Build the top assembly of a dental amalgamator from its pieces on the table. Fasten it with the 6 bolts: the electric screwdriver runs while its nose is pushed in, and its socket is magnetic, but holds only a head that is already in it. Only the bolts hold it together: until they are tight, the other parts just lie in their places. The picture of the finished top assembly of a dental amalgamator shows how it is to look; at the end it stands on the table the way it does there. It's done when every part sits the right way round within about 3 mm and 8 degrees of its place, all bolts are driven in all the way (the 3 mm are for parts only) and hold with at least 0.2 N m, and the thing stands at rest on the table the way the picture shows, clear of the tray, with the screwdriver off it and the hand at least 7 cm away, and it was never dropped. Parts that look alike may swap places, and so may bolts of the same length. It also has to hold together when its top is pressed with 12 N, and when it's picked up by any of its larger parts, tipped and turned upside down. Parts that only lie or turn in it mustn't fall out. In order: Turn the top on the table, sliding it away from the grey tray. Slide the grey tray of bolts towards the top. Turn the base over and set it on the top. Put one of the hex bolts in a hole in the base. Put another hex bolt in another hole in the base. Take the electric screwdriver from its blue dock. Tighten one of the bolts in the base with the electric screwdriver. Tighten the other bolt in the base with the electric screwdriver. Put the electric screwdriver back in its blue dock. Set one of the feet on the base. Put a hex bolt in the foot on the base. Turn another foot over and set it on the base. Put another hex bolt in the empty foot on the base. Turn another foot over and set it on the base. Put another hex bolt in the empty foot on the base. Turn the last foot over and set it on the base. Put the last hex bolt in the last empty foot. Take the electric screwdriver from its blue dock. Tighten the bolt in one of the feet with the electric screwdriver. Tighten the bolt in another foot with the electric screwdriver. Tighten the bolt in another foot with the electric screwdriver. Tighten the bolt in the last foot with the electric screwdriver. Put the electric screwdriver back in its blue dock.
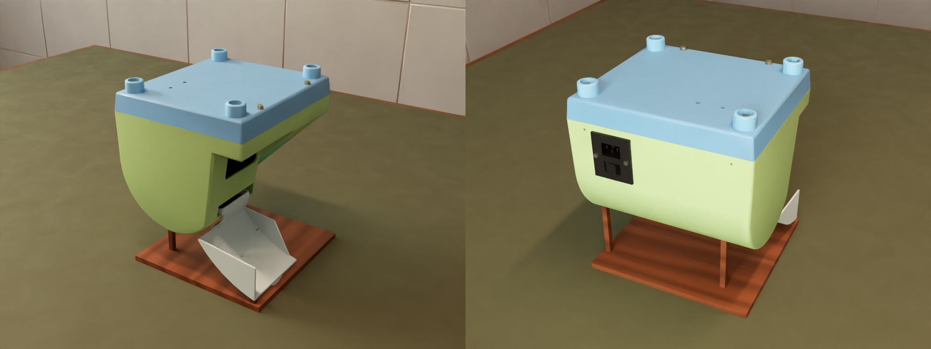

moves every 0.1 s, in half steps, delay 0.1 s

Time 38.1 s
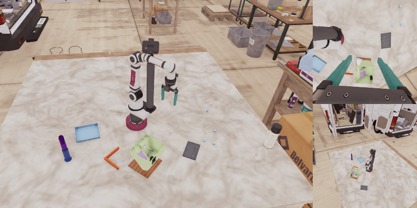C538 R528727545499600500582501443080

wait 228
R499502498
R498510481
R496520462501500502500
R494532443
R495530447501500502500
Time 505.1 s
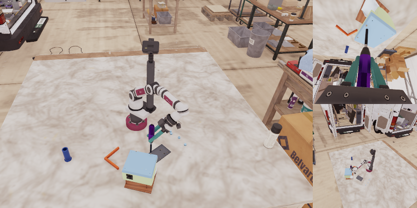C538 R498736472430569482526500403030

R500518504
R501516502
R503512501
R501506502
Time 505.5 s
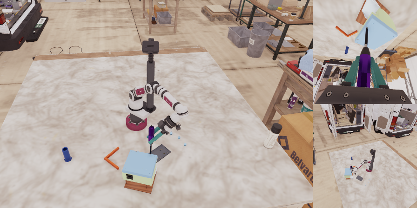C538 R498740473430569482525501403030

R501504502
hold
R500504500
hold
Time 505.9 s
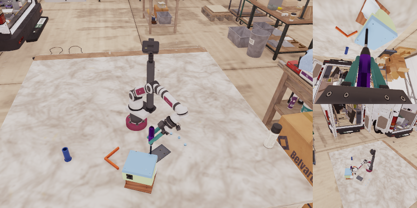C538 R498741473430569482526500403030

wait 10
R500504500
R500506500
R500510500
R500510500
R500510500
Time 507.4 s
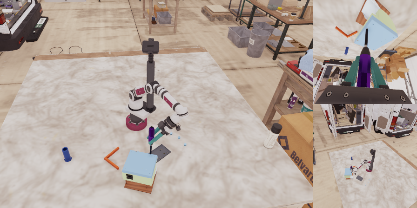C538 R498742473430569482526500403030

R499508498
R499510498
hold
R499506498
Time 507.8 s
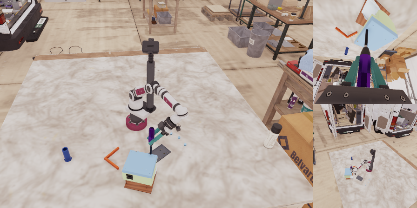C538 R498742473430569482526500403030

hold
hold
hold
hold
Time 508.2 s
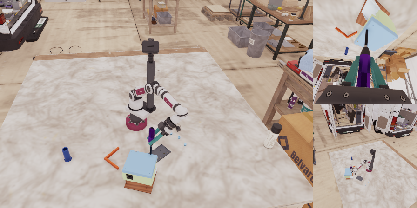C538 R498743473430569482526501403030

R502506499
hold
hold
hold
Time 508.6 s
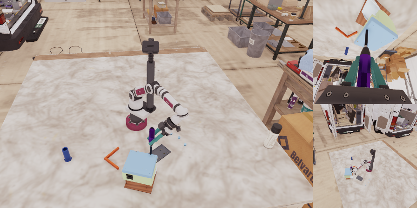C538 R498743473430569482526501403030

R498506501
hold
hold
R497506499
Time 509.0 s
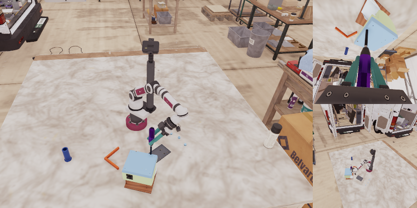C538 R498743473430569482526500403030

R497506497
hold
hold
hold
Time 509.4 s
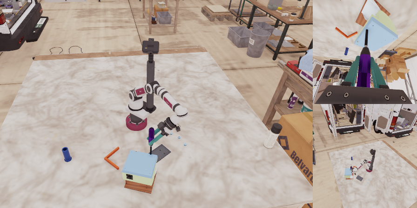C538 R498743473431570482526501403030

R500506500
hold
hold
hold
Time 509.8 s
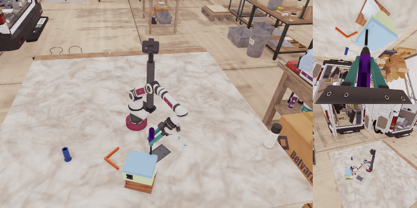C538 R498743473430569482526500403030

hold
hold
hold
hold
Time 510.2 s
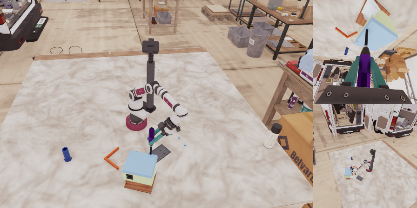C538 R498743473430569482526501403030

R500506500
hold
hold
hold
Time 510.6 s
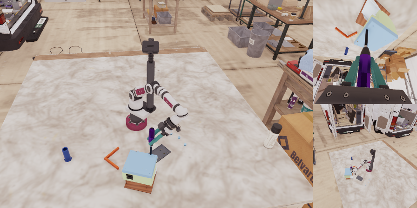C538 R498743473430569482526500403030

R499506498
hold
R498506501499500498500
R498506501
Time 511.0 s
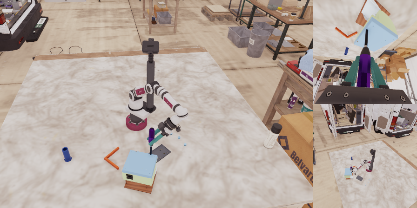C538 R498743473430569482526501403030

hold
hold
R499506498
R499508498
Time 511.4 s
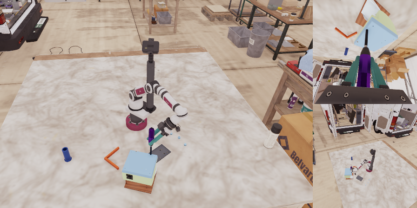C538 R498743473431570481526500403030

hold
hold
hold
R499506498500500500500
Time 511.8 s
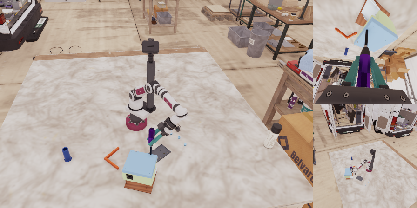C538 R498744473431570482526500403030

hold
hold
hold
R500506500
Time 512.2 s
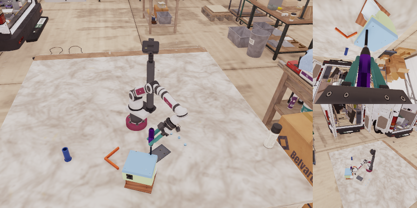C538 R498744473431570482526500403030

hold
hold
hold
hold
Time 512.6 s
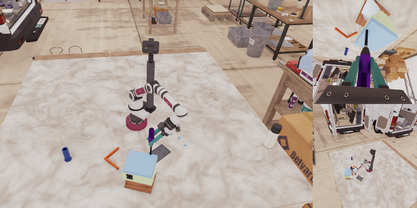C538 R498744473431570481526500403030

hold
hold
R502500499
R503496501
R503498501
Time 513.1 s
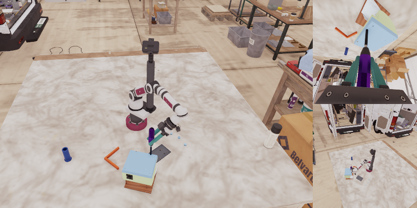C538 R498743473430569482526500403030

R500498500
hold
hold
R503500501
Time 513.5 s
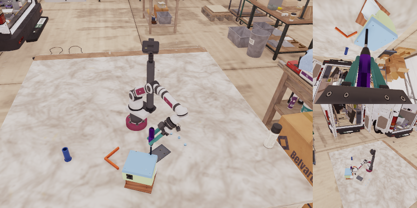C538 R498743473430569481526500403030

hold
hold
hold
hold
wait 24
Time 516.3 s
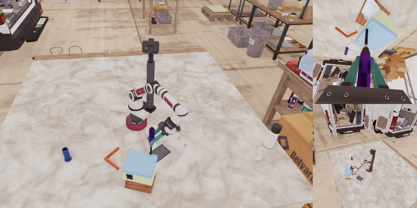C538 R498743473430569481526500403030

hold
hold
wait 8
R501500502499500498500
R499500503498500496500
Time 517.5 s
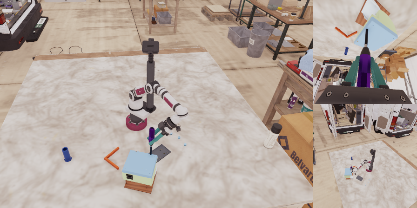C538 R498743473430569481526500403030

R496500506496500495500
R495500509493500494500
R495500509491500495500
R494500511490500493500
